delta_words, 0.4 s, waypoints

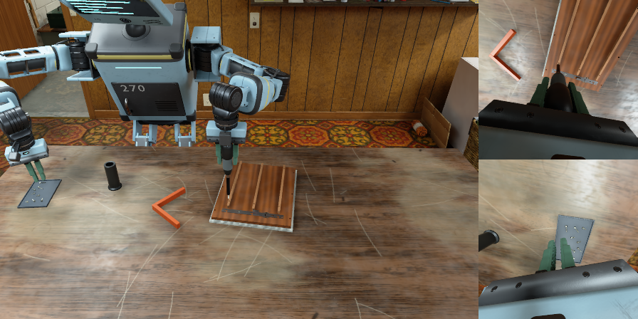R -658 730 972, 7 100 -1, -91 7 -40, 11. L -38 634 928, 0 100 0, 99 0 -10, 36. Base. Camera 1587, 0 56 83, 100 0 0

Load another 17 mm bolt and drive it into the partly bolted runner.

R left 17 down 45 near 4 tipaway 1 cw 7 tipleft 4 L up 1 close 36 B500500500
